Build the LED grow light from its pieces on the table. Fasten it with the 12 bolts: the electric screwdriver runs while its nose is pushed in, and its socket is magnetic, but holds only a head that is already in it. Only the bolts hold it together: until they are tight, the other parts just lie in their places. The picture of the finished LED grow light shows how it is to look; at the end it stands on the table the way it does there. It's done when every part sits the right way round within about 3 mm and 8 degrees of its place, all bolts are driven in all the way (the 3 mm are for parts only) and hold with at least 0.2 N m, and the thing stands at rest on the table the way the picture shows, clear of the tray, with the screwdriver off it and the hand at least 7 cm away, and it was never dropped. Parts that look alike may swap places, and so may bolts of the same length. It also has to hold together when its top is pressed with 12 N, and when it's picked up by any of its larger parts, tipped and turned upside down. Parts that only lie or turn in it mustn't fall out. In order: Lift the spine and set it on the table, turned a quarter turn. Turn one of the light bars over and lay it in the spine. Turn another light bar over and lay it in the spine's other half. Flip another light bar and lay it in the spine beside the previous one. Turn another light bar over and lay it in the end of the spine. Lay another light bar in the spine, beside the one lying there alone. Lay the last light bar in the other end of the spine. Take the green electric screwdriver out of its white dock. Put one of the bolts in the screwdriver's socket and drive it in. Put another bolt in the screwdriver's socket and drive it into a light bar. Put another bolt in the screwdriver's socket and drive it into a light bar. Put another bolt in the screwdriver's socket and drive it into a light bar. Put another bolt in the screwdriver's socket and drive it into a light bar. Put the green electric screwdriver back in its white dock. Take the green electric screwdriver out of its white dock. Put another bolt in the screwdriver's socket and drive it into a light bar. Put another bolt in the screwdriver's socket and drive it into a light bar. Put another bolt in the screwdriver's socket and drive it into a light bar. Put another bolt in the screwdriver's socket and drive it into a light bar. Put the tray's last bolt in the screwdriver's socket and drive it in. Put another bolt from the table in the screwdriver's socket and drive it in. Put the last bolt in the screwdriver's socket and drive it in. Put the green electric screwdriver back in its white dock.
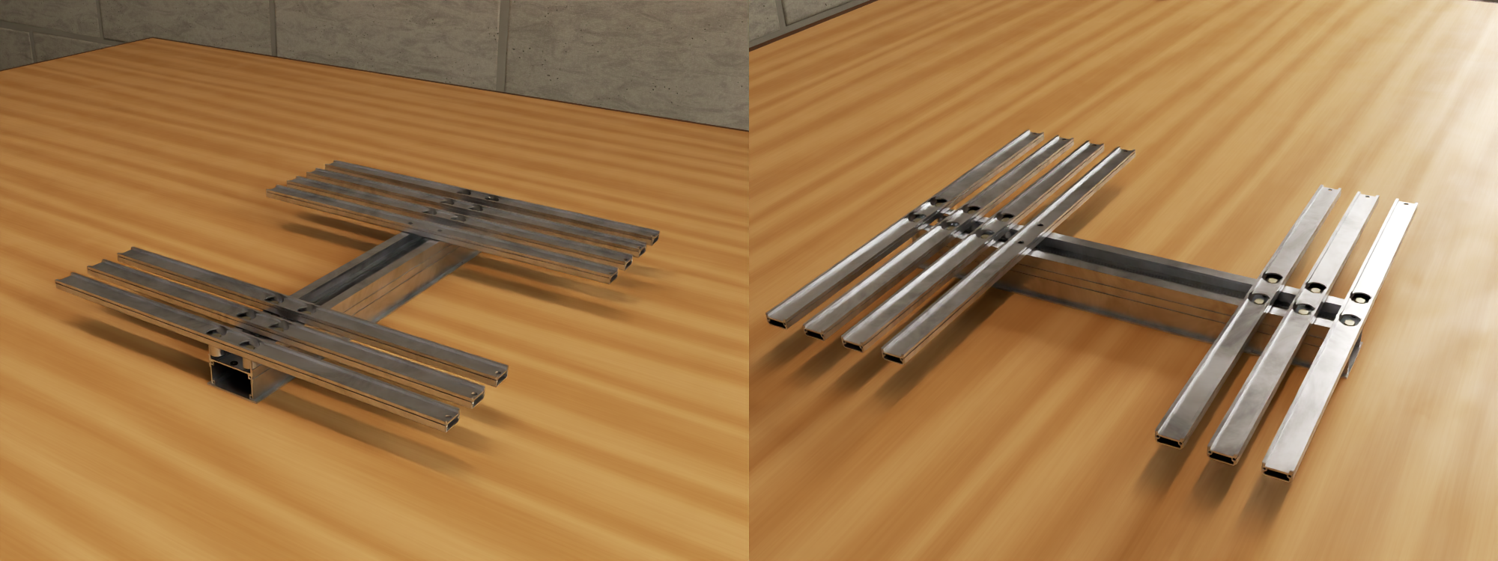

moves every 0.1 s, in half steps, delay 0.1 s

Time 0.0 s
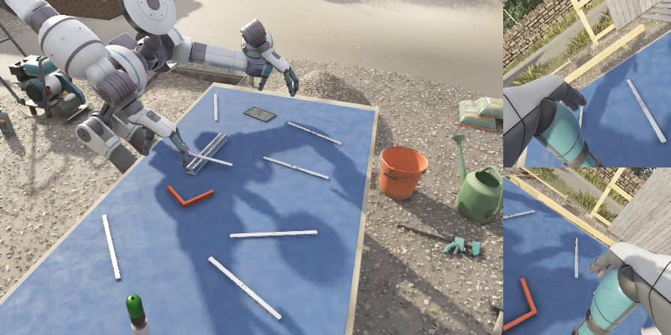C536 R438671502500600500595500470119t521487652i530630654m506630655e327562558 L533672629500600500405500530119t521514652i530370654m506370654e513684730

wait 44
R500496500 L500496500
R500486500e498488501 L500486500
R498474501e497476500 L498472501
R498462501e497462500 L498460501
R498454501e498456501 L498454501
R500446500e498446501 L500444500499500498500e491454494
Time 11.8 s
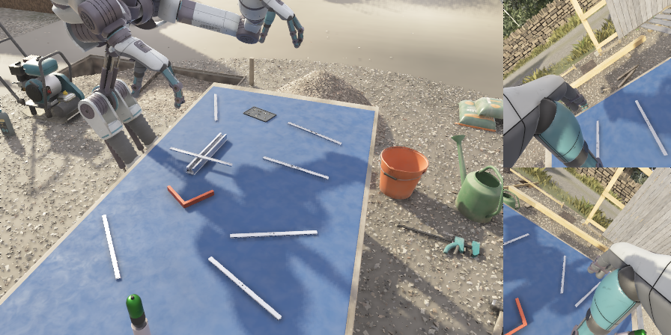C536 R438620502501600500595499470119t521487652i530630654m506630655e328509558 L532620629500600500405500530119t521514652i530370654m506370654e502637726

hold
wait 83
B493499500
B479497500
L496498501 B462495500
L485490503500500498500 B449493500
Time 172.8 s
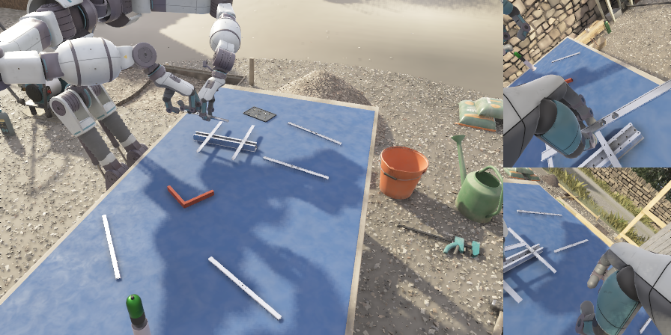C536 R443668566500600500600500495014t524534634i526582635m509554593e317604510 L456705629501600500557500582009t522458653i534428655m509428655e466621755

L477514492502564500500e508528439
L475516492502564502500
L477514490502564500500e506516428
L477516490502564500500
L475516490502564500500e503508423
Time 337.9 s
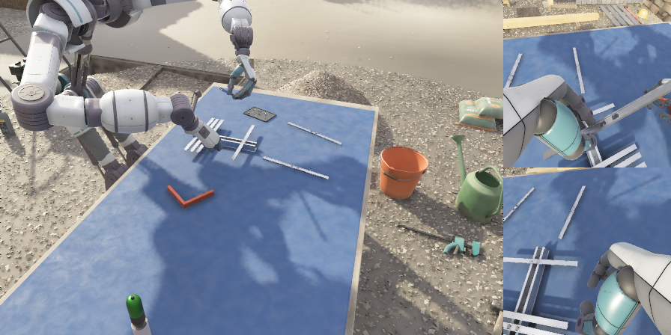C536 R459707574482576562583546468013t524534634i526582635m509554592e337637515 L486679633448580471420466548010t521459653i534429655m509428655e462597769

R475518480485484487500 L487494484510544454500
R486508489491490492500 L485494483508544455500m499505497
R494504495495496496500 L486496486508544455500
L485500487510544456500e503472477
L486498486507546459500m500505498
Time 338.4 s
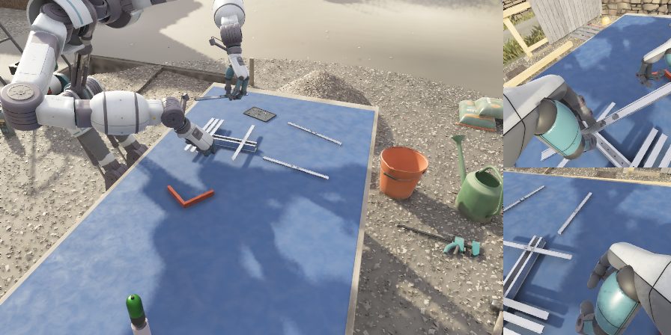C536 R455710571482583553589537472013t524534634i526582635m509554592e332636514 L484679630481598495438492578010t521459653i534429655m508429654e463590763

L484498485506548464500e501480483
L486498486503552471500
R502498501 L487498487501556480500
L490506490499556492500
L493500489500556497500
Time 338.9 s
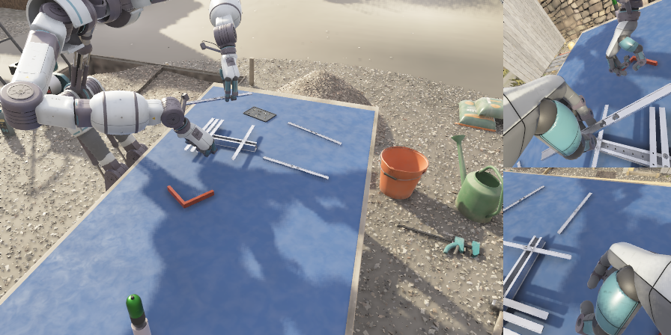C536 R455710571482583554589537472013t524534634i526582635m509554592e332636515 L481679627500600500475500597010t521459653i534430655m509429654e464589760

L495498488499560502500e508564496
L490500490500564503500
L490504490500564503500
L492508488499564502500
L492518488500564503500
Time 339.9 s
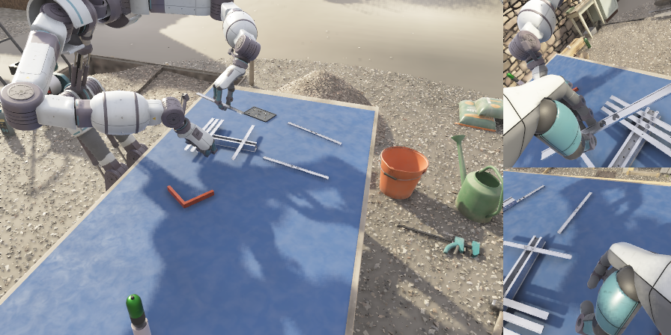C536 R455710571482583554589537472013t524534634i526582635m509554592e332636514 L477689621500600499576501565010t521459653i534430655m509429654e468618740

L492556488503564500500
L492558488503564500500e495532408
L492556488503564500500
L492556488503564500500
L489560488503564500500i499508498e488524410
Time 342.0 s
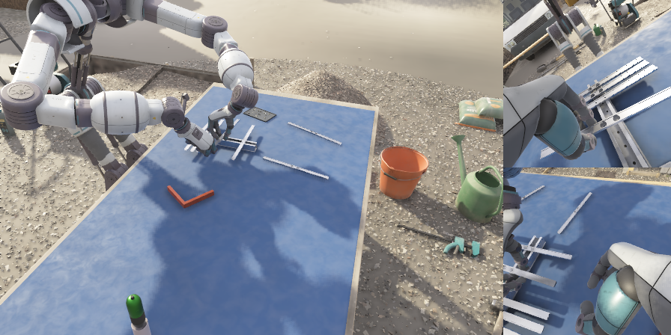C536 R455710571482583554588537472013t524534634i526582635m509554592e332636515 L473722616500600501595500469010t521459653i534430655m509429654e462635700

hold
hold
hold
hold
hold
Lt503485496
hold
hold
hold
Lt502486496
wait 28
Lm499504499
hold
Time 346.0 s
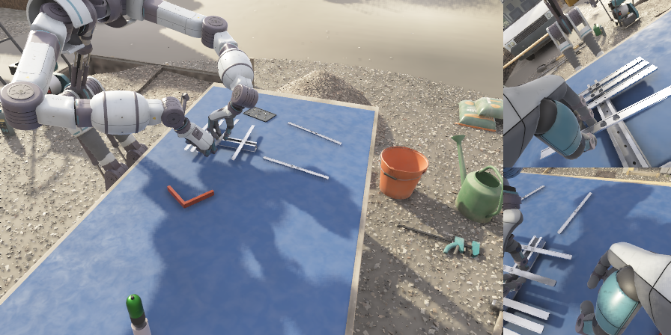C536 R455710571482583554588537472013t524534634i526582635m509554592e332636515 L473722616500600501595500469010t522459653i534430655m509428654e462635700

hold
Lm500505498
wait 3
L500502500
L498506499502498501500
L496512499503498503500
L493518499507496504500
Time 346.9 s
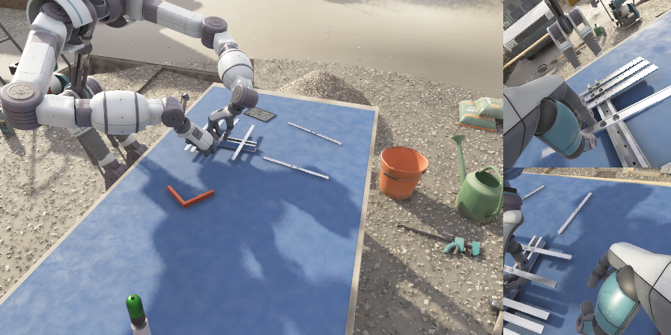C536 R455710571482583553588537472013t524534634i526582635m509554592e332636515 L473723615499600502595501470010t521459653i534430655m509428655e461636699

L493520499509496502500
L493520499509496502500
L494518501506496502500
L497514500
L500510500
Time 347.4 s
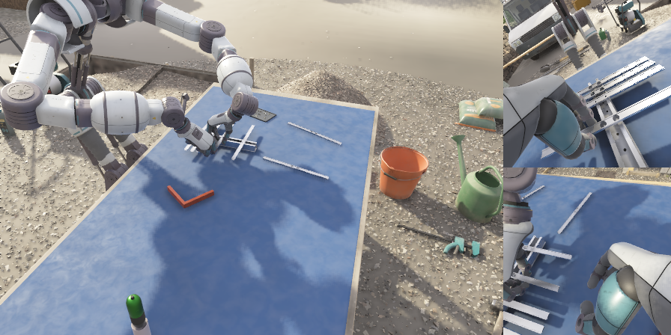C536 R455710571482583553588537472013t524534634i526582635m509554592e332636515 L472728616497600508596505474010t521459653i534430655m509428655e459639696

L500508500
L499508502t503486496
hold
hold
L500500500
hold
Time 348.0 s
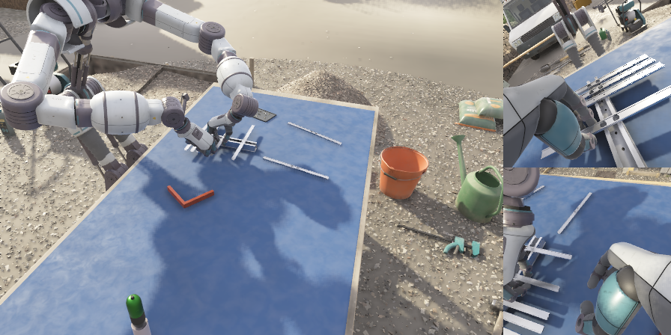C536 R455710571482583554588537472013t524534634i526582635m509554592e332636515 L471729616497600507596505474010t522459653i534430655m509428655e459640696

hold
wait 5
Lt501492498i499505498m500503498
Lt500499500i500501500m500501500
Lt500501500i500499500m500499500
hold
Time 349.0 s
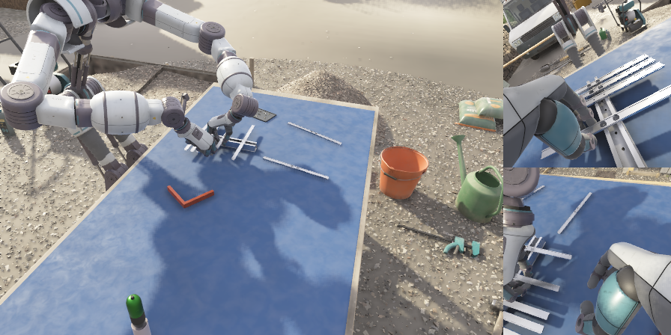C536 R455710571482583554588537472013t524534634i526582635m509554592e332636515 L471729616497600507596505474012t521460653i534429656m509428655e459640696

Lt500500499i500499500m500499500
Lt500501500i500499500m500498500
Lt500504500i500495500m500495500
Lt500506500i500492499m500493500
Lt500504500m500495500
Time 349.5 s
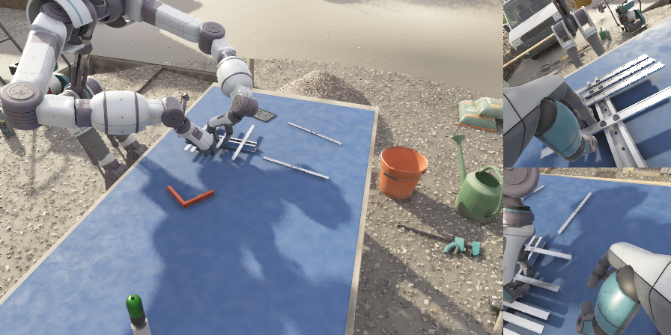C536 R455710571482583554588537472013t524534634i526582635m509554592e332636515 L471729616497600508596505474021t521465653i534424655m509422655e459640696

Lt500501500
Lt500498500
hold
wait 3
L500496500e503492497
L500488500
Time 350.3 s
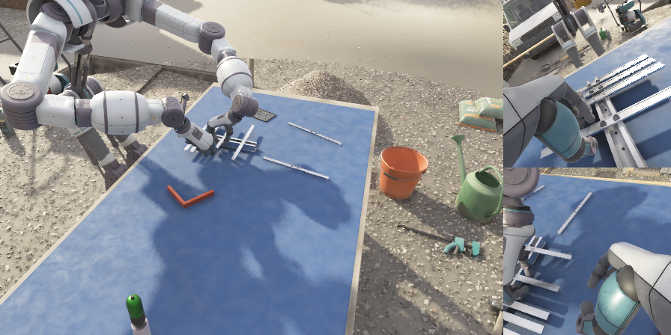C536 R455710571482583554588537472013t524534634i526582635m509554592e332636515 L471729616497600508596505474024t521464653i534420655m509420655e459640696

L501478498
L500468500
L502456501
L502452501e511472512
L499458502
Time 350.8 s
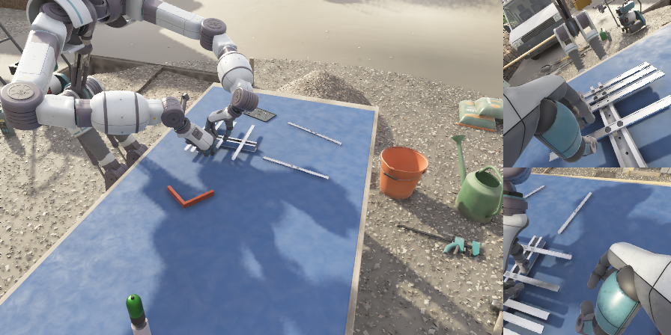C536 R455710571482583554588537472013t524534634i526582635m509554592e332636515 L472720616497600507596505474024t521464653i534420655m509420655e461635698

L497470500
L500484500
hold
hold
hold
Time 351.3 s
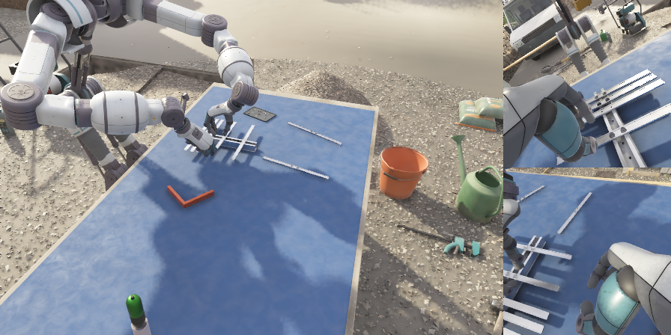C536 R455710571482583554588537472013t524534634i526582635m509554592e332636515 L471716616497600508596505474024t521464653i534420655m509420655e462633699

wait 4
Rt500499501i500502502m500500501
Rt500493509i500511512m499501514
Rt500477518i501529519m498512538
Rt499463517i505539514m499547555
Rt500462508i507529505m501571543
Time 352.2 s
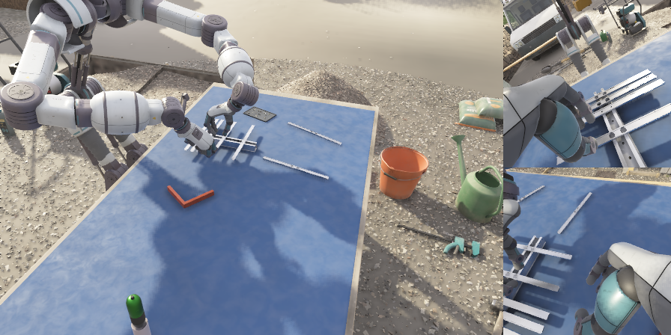C536 R455710571482583554588537472060t524511652i527613655m507570635e332636515 L471716616497600508596505474024t521464653i534420655m509420655e462633699

Rt498476500i506513500m502551521
Rt498490498i504506499m502528502
Rt498497499m501512499
hold
hold
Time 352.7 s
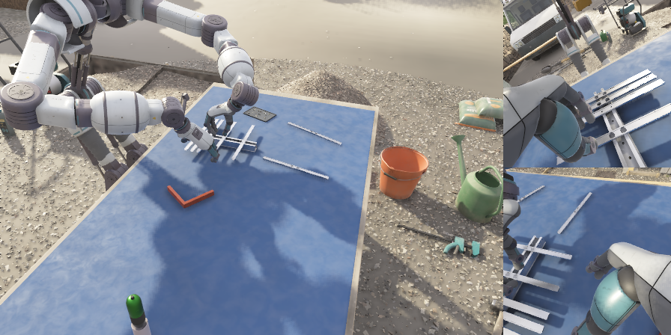C536 R455710571482583554588537472119t522486652i534628654m509630654e332636514 L471716616497600508596505474024t521464653i534420655m509420655e462633699

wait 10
Rt500506501i500499500m500499500 Li500501500m500501500
Rt500509501i500495500m500495500 L500500503500496500500t500496500i500504500m500505500
R502502501t500511501i500493500m500492500 L501500506500490500500i500505500m500505500
R502506504t500511500i500493499m500490500 L503500513500480500500t500496500i499505500m500504500
R502508507t500511500m500490500 L505502519498470499500t500499500i499501500e512500551
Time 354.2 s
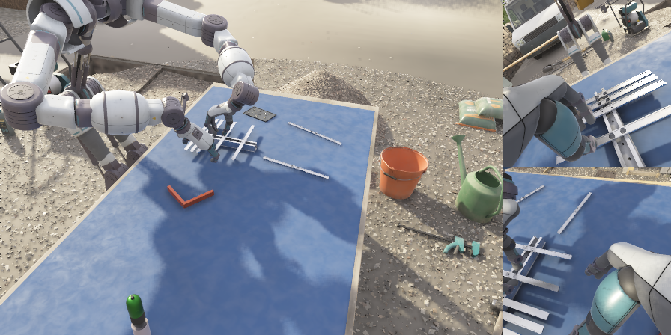C536 R455710571482583554588537472104t522497653i533620656m509623654e332636515 L471717617497600508597505478016t521461653i534424655m509424655e463633702

R501510508t499510500i500494499m500489500 L507504529500456497500t501492498i499504499m500504498
R501512511t499510500i500493500m500489500 L509504536498446496500t501485496i499507498m500508497
R501514514t500511500i500491500m500489500 L511504540497438497500t501485496i499507498e514504609
R501514514t500511500i500490500m500490500 L513504541497436497500t501492498
R501514514t500510500i500489500m500490500 L511504543497436497500t499511504i501495502m500494503
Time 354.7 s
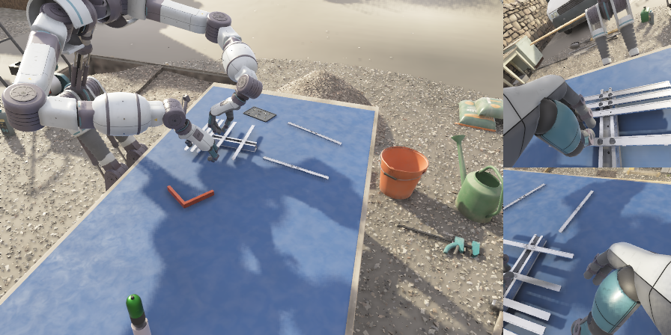C536 R456713573482583554588537472072t521514653i533607655m509606654e334638515 L474718624497600506598502521000t522447650i532431653m509432652e466633724

R503516513t500509500i500489500m500489500 L508504540497436497500t499512504m500493503e500498617
R503516513t500508500i500489500m500489500 L508504540497434497500
R503514513t500508500i500489500m500489500 L510504542497434497500m500498500e491490612
R503514513t500508500i500489500m500489500 L510504542495434496500t500501500
R503514513t500509500i500490500m500489500 L510504542495436496500e482482604
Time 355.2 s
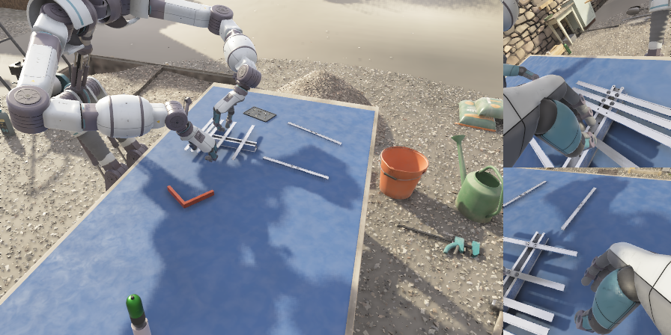C536 R456717577482583554588537472037t521529653i533588655m509587654e335640516 L476719635498600503567499574012t521458653i533426655m509426654e465631751

R503516513t500509500i500490500m500490500 L509506543496436499500
R503514513t500510500i500494500m500495500 L510504542497436500500
R503516513t500503500i500494500m500495500 L511506540499436504500e483472571
R503516513t500503500i500495500 L511504537501438508500
R504514511t500504499i500496499m500497499 L512504539503440515500
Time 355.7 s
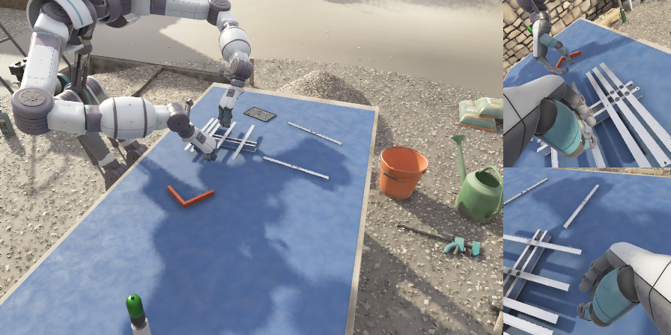C536 R457720580482583554589537472017t521539653i533577655m509576655e337642517 L479720644496600501523500597012t521458653i533426655m509426654e461625771

R501516511t501512497i499494498m500495498 L512506539502440520500e489476542
R502512510t502516495i499492497m500492497 L512506539502440523500
R502510510t501511496i499495498m500495498 L512504539504442524500
R503504505t499491503i501504502m500504502 L514504540505442525500
R502504504 L514504540505442525500e489478530
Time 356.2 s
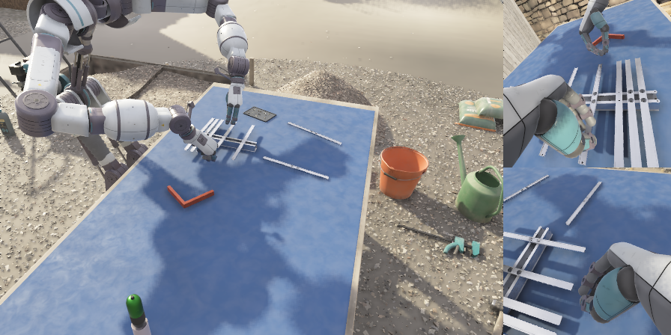C536 R458723582482583554588537472000t523553649i532569652m509568652e339644518 L481721654478597498472495596012t521458653i533426655m509426654e458620780

L511506540504440524500
L512506539504440524500
Rt500499500 L513508541505442525500e485490531
L513508541505442525500
L511508543504442524500
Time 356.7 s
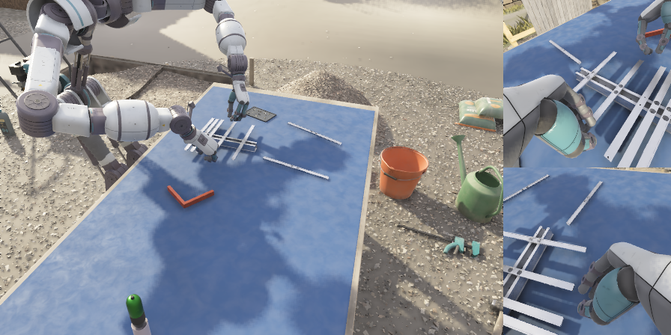C536 R458724583482583554588537472012t521542653i534574655m509574654e339644518 L484722664461591485430481569012t521458653i533426655m509426654e454617788

L511508540504444524500e483500530
L508506535504450521500
L507504529505458517500
L505502519504470511500
L504502514502482507500
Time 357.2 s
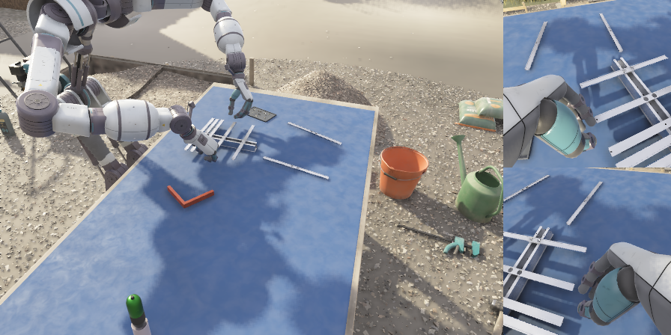C536 R458724583482583554588537472012t521541653i534574655m509574654e339644518 L486724672455583468412464531012t521458653i533426655m509426654e450617795

L501500506502492504500
L500502503
hold
hold
hold
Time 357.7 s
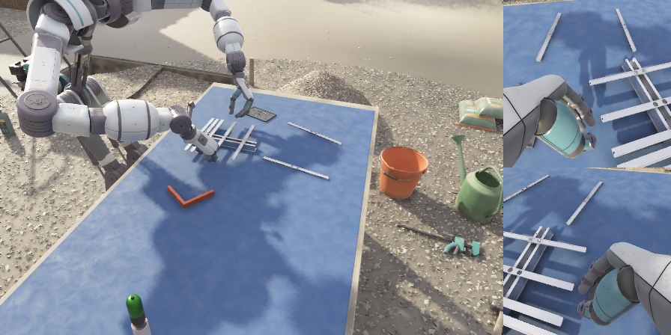C536 R458724583482583554588537472012t521541653i534574655m509574654e339644518 L486724673454583467412462528012t521458653i533426655m509426654e450618795

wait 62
R499504502 L498504499
R500510503 L498510496
R501520506e507502504 L498518493
R502524510 L498522490
R502520510 L496520489
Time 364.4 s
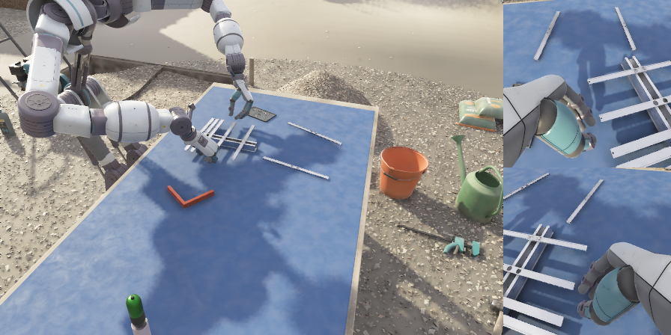C536 R458727584482583554588537472012t521541653i534574655m509574654e340645519 L486727671454583467412462528012t521458653i533426655m509426654e451619793

R501518511 L495516491
R501508508 L496508492498500499500
R501504508
hold
hold
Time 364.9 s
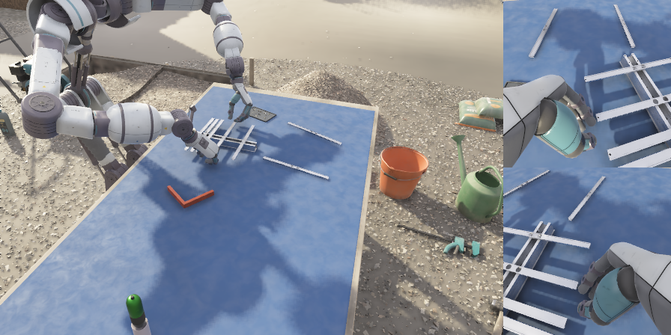C536 R458729586482583554588537472012t521541653i534574655m509574654e341647519 L485729670455583467412463528012t521458653i533426655m509426654e451621792

L501500498
hold
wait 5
L498500499
R502500501
R500500503 L500500497
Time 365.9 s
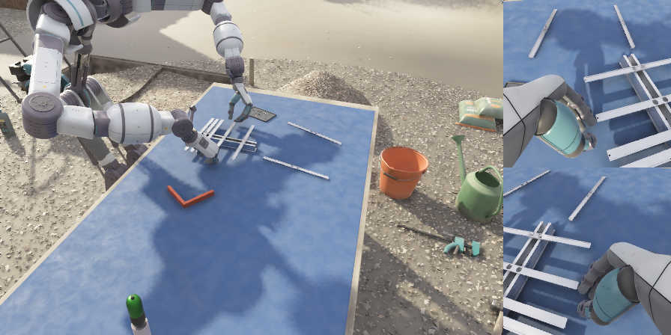C536 R458729586482583554588537472012t521541653i534574655m509574654e341647519 L485729670455583467412463528012t521458653i533426655m509426654e451621792

L500500497
R500500503 L498500496
R502500504 L498500496
hold
L500500497
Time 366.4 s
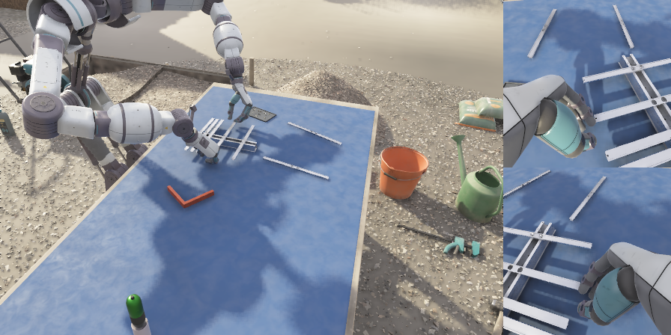C536 R458729586482583553588537472012t521541653i533573655m509574654e341647520 L485729669455583467412463528012t521458653i533426655m509426654e452621791

R502498504i500501500 L498500496
hold
R500500500 L500500500i501499500
Ri501502500 Li501498500
hold
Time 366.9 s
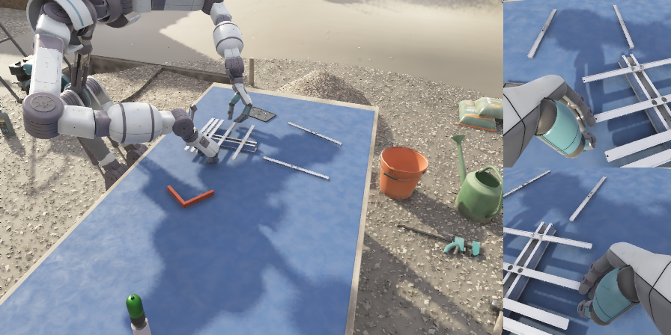C536 R458729586482583553588537472012t521542653i533574655m509574654e341647519 L485729669455583467412463528012t521458653i534426654m509426654e452621791

L500500500
hold
hold
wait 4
L498498499
R499498502
